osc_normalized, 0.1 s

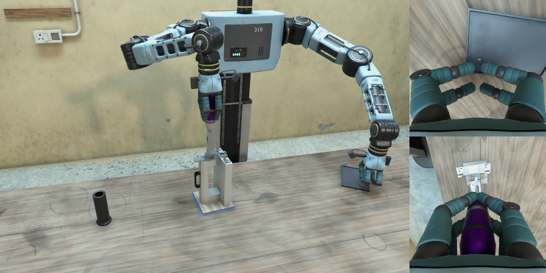R 490 -243 332, 0 4 -100, 100 0 0, 0, tips 20 -7 130, 19 5 131, -19 8 129, -19 -8 129. L 533 346 21, -1 -3 -100, -89 45 0, 6, tips 19 11 109, 19 -11 109, -19 -11 109, -19 11 109. Base. Camera 1326 -447 709, -87 19 -46, 22 98 0

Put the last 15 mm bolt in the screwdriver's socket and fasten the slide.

[0.000, 0.000, 0.000, 0.000, 0.000, 0.000, 1.00, 0.000, 0.000, 0.000, 0.000, 0.000, 0.000, 0.000, 0.000, 0.000, 0.000, 0.000, 0.000, 0.000, 0.000, 0.000, 0.000, 0.000, 0.000, 0.88, 0.000, 0.000, 0.000, 0.000, 0.000, 0.000, 0.000, 0.000, 0.000, 0.000, 0.000, 0.000, 0.000, 0.000, 0.000]
